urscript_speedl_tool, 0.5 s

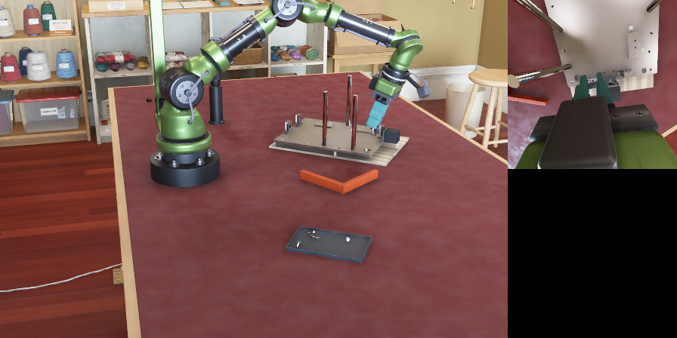R 304 529 1651, -30 94 14, 45 1 89, 17. Camera 617, 0 37 93, 100 1 0

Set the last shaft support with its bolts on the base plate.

speedl(in_tool([-0.003, 0.004, 0.010, 0.00, 0.00, 0.00]), a=5)
rq_move(231)
